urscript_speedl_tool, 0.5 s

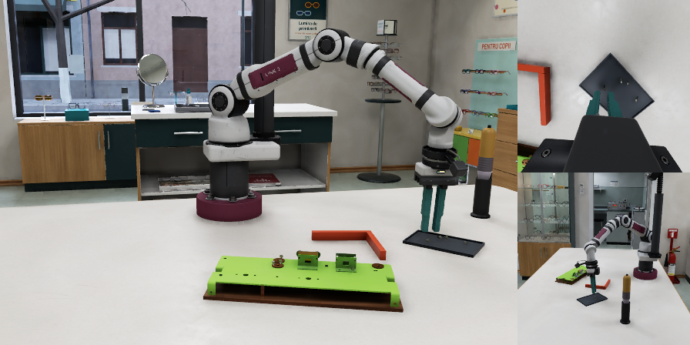R 373 343 1099, -1 100 9, 100 0 8, 13. Camera 385, 0 20 98, 100 -1 0

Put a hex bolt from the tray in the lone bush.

speedl(in_tool([-0.005, 0.001, 0.036, 0.00, 0.00, 0.00]), a=5)
rq_move(213)
